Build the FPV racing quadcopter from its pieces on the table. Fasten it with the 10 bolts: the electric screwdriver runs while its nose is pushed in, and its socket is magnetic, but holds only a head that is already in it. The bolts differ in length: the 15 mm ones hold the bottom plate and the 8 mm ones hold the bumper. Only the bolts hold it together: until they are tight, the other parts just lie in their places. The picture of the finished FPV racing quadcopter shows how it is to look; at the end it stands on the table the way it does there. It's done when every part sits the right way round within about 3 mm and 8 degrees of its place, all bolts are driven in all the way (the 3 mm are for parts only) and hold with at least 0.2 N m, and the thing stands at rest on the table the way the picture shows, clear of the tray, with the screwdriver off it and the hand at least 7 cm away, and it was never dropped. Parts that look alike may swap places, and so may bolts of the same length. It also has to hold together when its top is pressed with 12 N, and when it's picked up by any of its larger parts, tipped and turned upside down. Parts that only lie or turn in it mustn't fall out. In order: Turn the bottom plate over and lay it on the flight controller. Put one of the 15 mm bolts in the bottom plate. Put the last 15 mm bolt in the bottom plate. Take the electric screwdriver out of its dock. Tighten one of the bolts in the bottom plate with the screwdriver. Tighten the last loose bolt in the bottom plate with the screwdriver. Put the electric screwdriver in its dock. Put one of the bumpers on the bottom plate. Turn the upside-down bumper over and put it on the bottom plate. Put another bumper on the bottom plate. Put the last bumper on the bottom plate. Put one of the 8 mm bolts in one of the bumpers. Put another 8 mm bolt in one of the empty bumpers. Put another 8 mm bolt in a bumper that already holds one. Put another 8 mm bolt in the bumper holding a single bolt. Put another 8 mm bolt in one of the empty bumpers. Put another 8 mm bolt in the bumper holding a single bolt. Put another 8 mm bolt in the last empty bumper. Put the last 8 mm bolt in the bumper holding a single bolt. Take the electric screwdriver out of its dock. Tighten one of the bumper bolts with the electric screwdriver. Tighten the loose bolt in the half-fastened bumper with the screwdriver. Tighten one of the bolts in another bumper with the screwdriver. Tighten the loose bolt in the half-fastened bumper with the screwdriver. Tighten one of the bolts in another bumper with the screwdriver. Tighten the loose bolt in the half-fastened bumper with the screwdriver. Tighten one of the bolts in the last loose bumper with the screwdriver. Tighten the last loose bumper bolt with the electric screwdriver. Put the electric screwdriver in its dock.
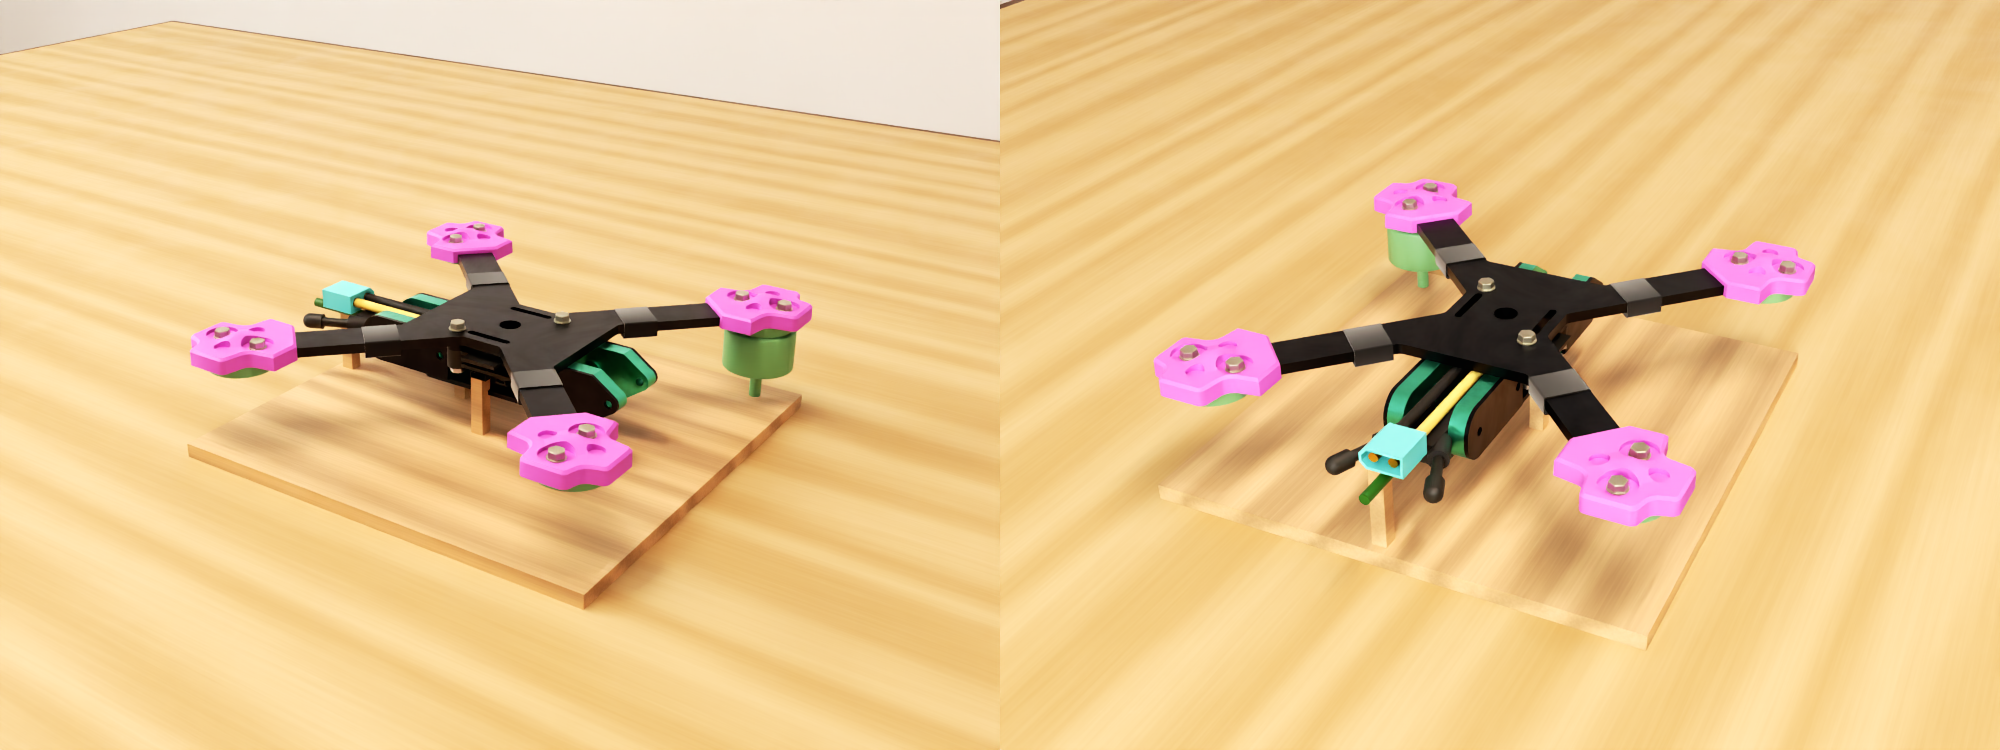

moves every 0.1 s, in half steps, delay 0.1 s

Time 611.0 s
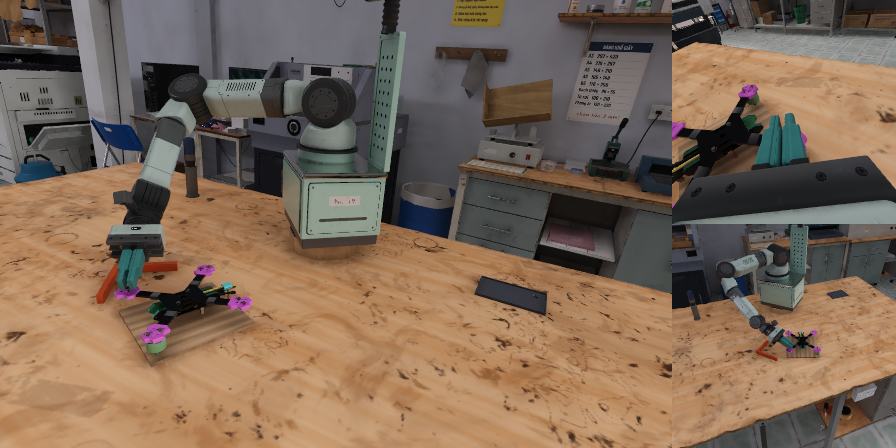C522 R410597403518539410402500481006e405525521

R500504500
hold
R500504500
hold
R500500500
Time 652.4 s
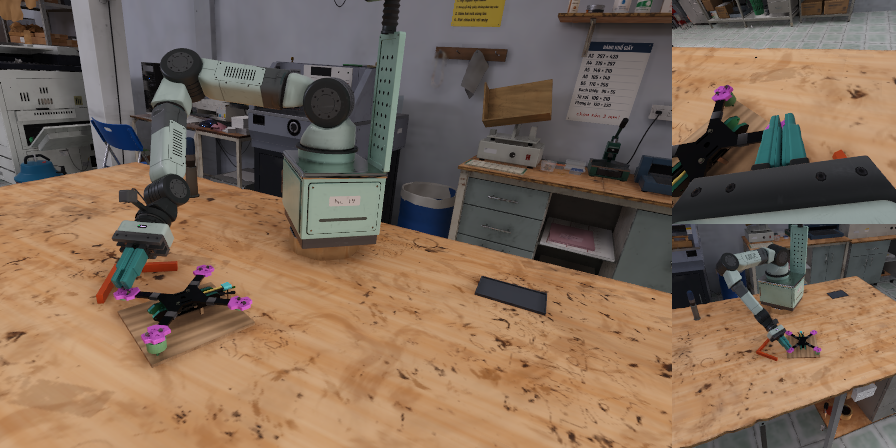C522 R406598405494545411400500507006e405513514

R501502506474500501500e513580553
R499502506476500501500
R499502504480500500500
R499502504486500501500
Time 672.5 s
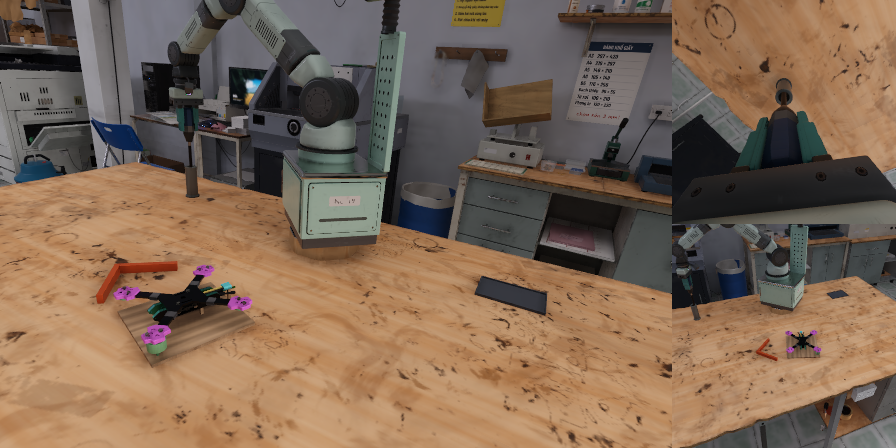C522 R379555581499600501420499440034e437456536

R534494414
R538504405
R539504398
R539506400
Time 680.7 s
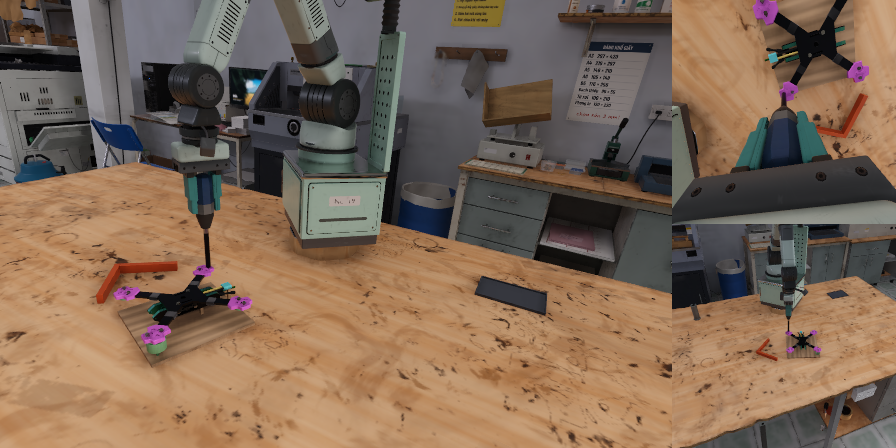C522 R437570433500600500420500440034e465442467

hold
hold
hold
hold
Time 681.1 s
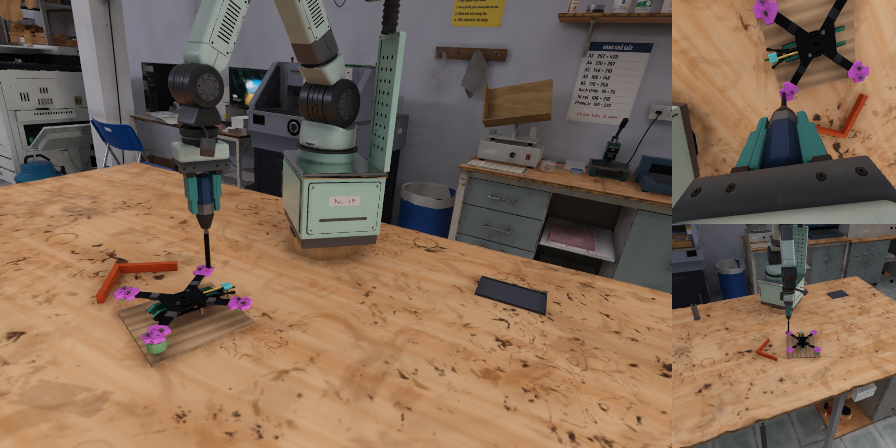C522 R437570433500600500420500440034e465442467

hold
R500504502
R500506502
hold
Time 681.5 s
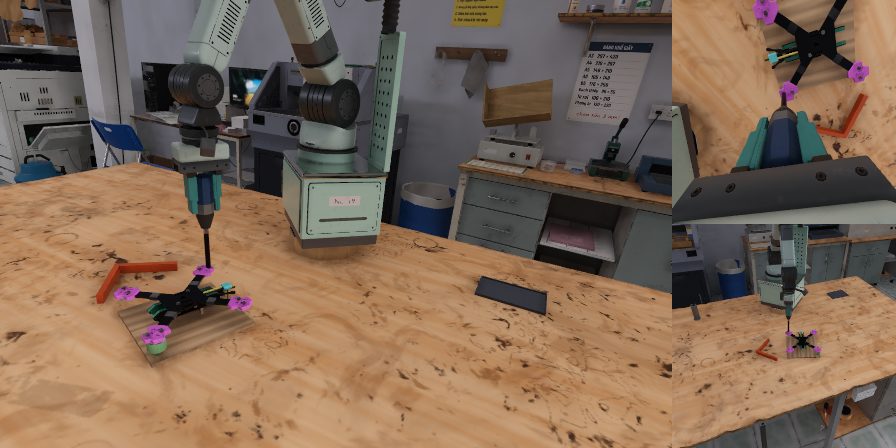C522 R437570433500600500420500440034e465442467

R500506502
R500506502
hold
R500506502
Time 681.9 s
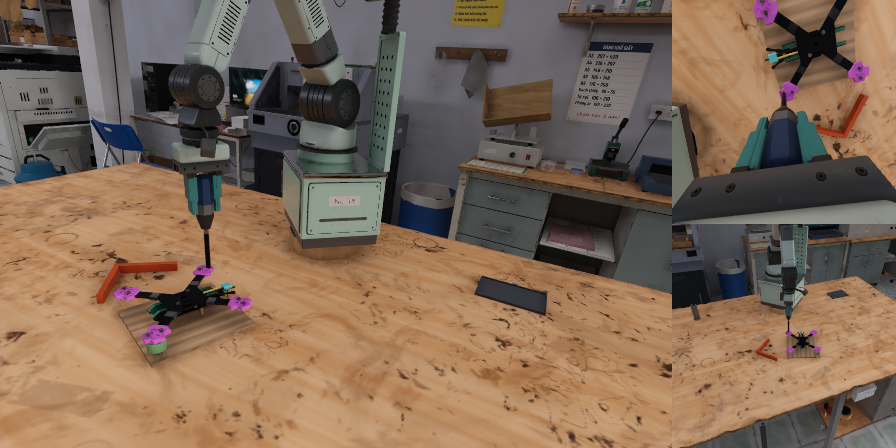C522 R437571433500600500420500440034e465442467

hold
R500506502
hold
R500506502
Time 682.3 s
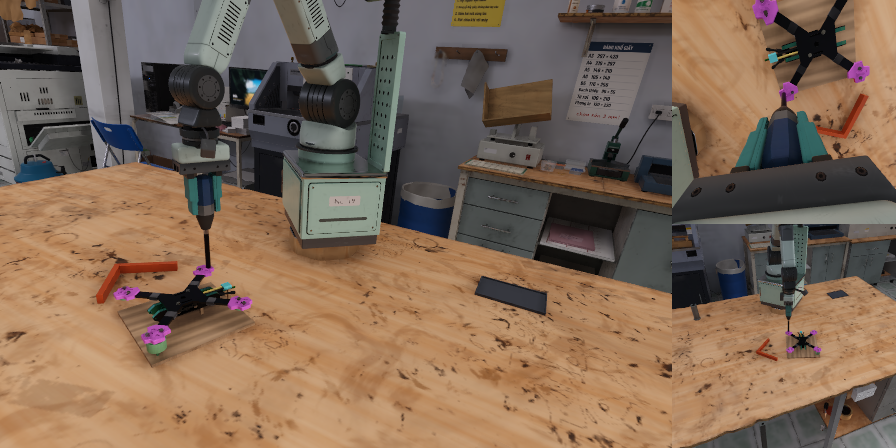C522 R437571433500600500420500440034e465442467

hold
R500506502
hold
R500506502
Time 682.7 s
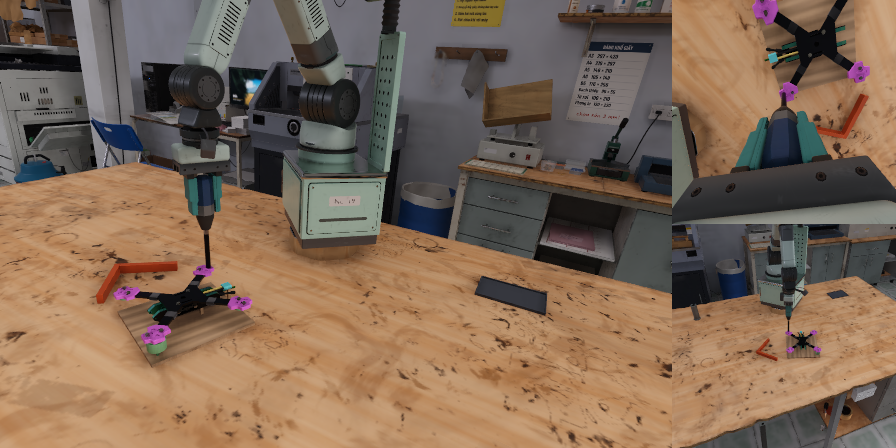C522 R437571433500600500420500440034e465442467

hold
R500506502
hold
R500506500
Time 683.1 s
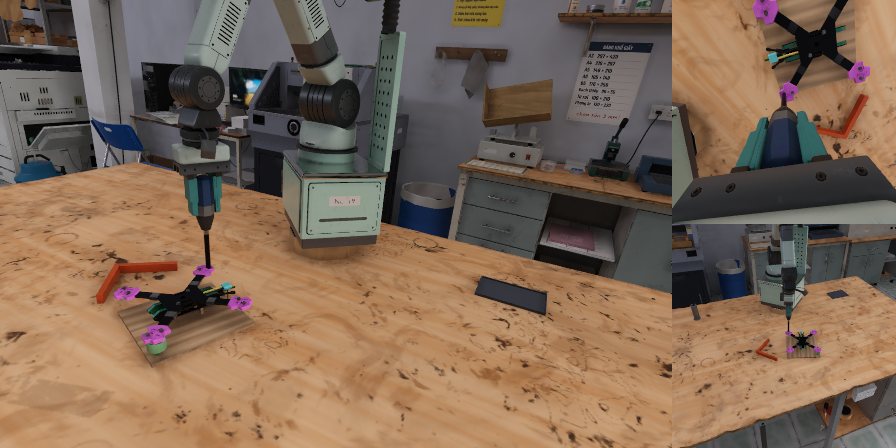C522 R437571433500600500420500439034e465442466

hold
hold
R500506502
hold
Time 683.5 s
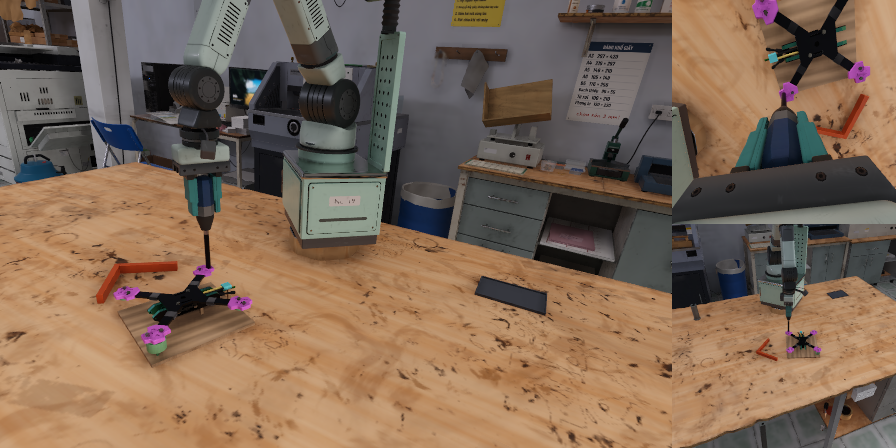C522 R437571433500600500420500440034e465442466

hold
hold
hold
hold
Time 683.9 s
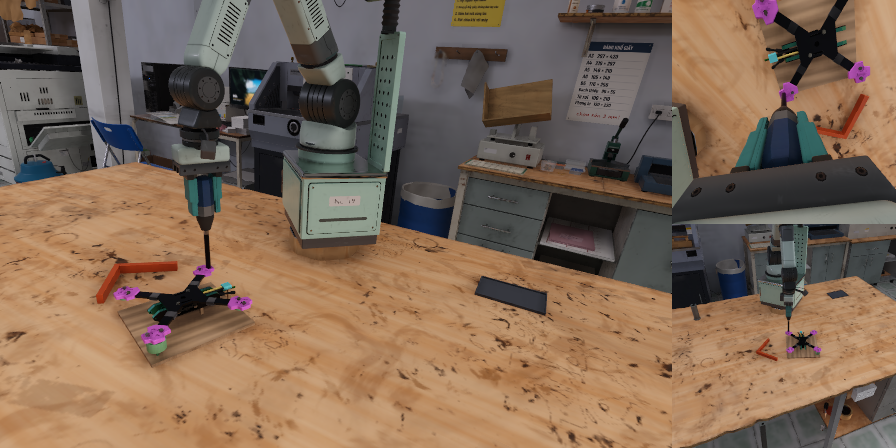C522 R437571433500600500420500440034e465442466

hold
hold
hold
hold
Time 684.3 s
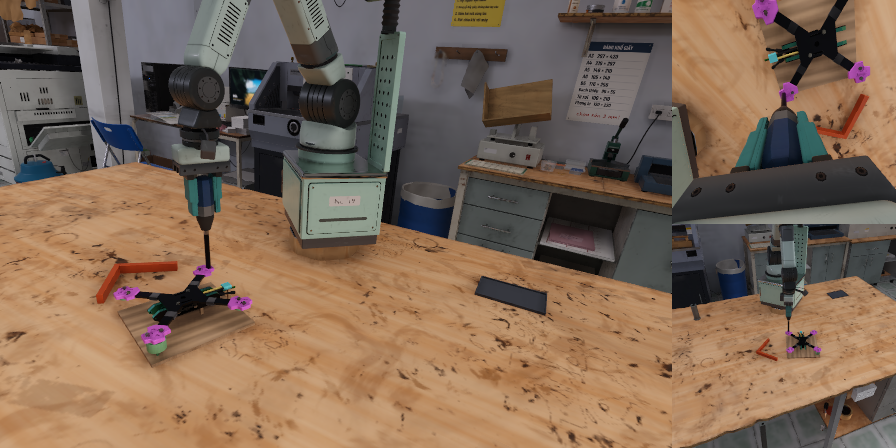C522 R437571433500600500420500440034e465442466

hold
hold
hold
hold
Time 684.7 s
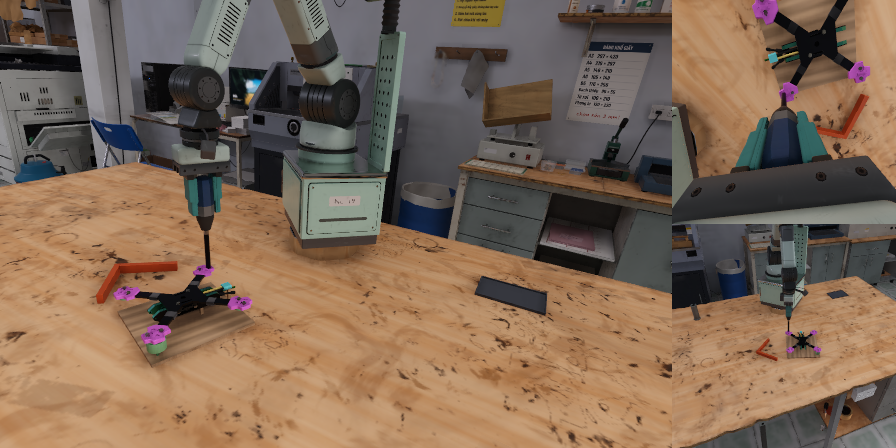C522 R437571433500600500420500440034e465442466

hold
hold
hold
hold
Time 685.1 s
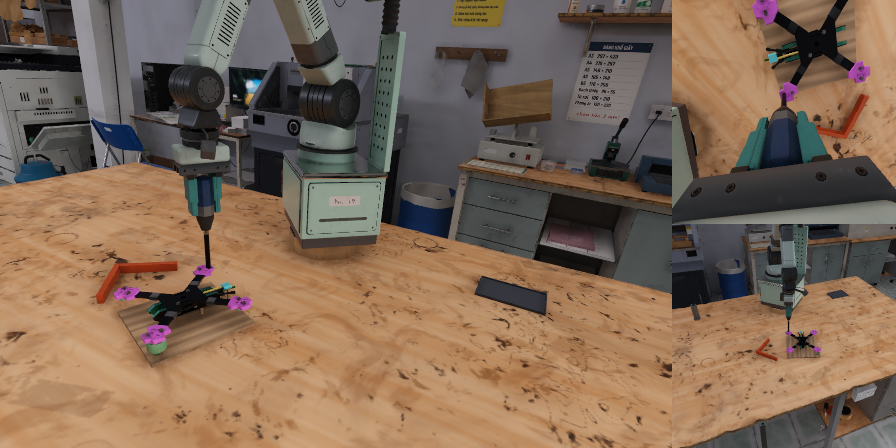C522 R437571433500600500420500440034e465442466

hold
hold
hold
hold
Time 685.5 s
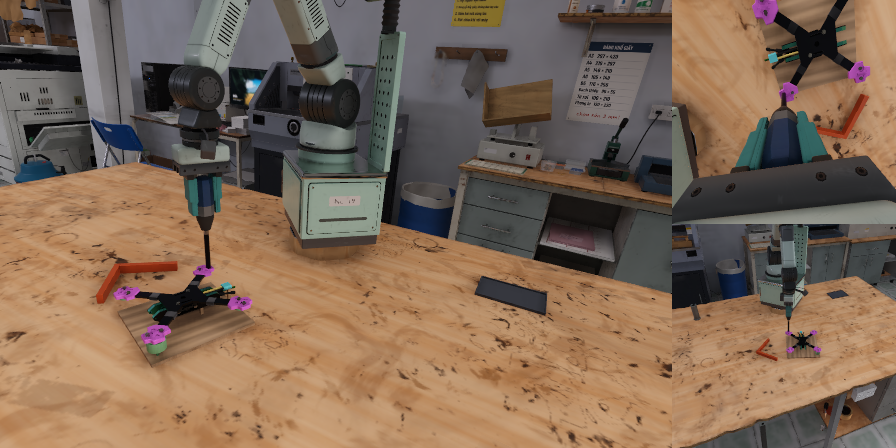C522 R437571433500600500420500440034e465442466

hold
hold
hold
hold
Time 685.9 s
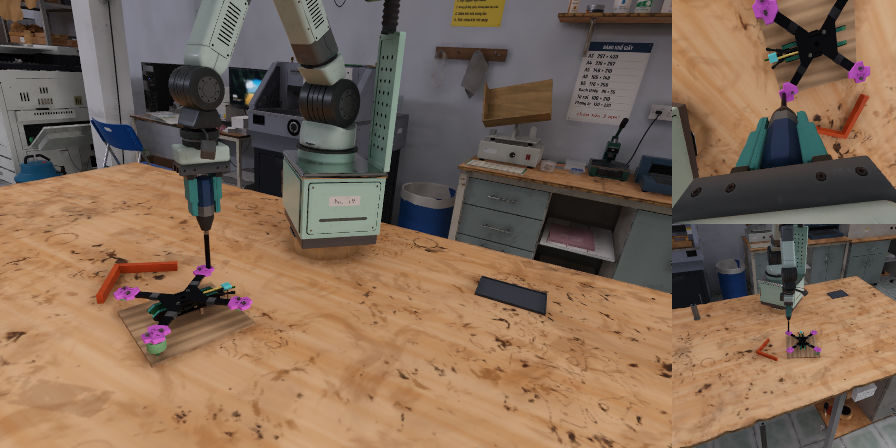C522 R437571433500600500420500440034e465442466

hold
hold
hold
hold
hold
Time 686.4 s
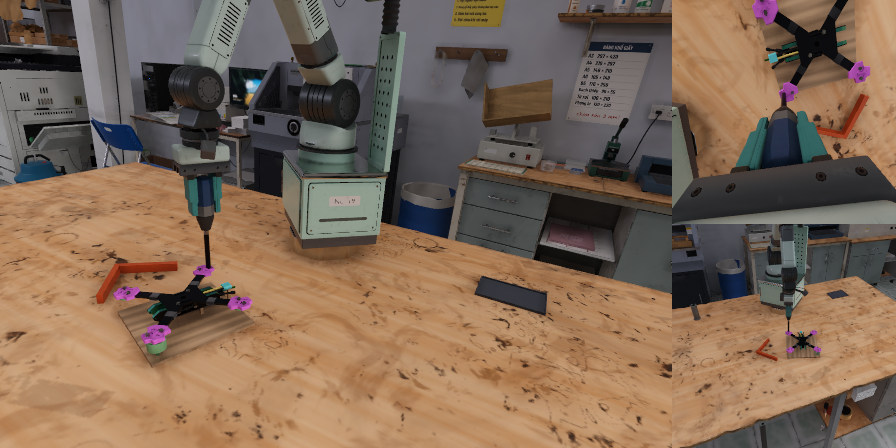C522 R437571433500600500420500440034e465442466

hold
hold
hold
hold
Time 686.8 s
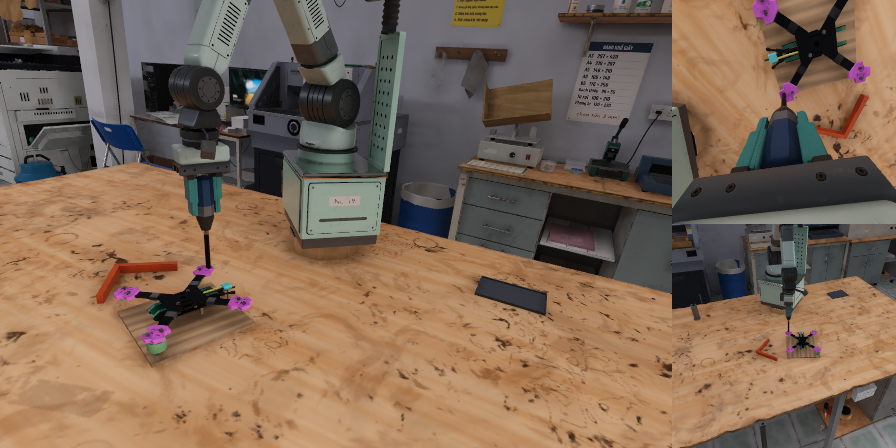C522 R437571433500600500420500440034e465442466

hold
hold
hold
R496506503498500498500
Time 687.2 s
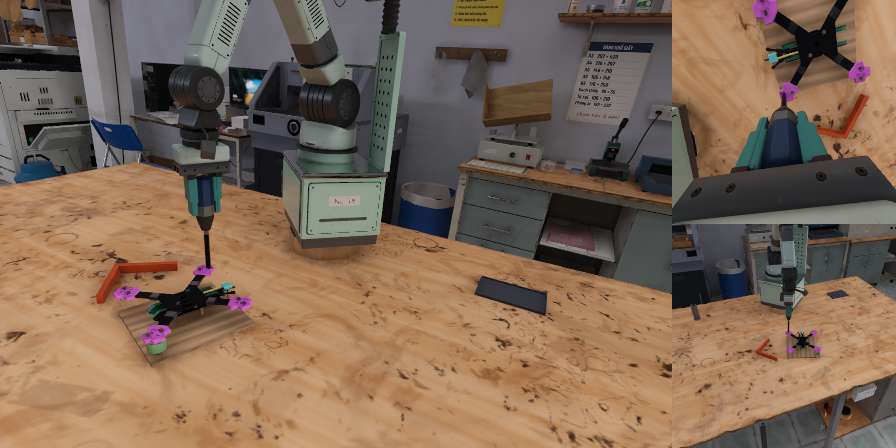C522 R437571433500600500420500440034e465442466

R493506507495500495500
R486506513492500489500
R481506516487500484500
R475506519484502481500
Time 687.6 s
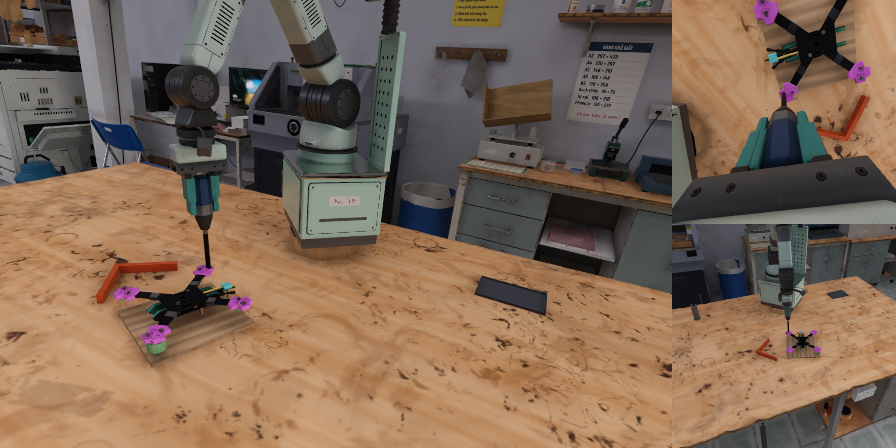C522 R436571434506600495420502440034e457443472

R476506521484500479500
R475508519484500481500
R475510519484500481500
R475510519482500479500
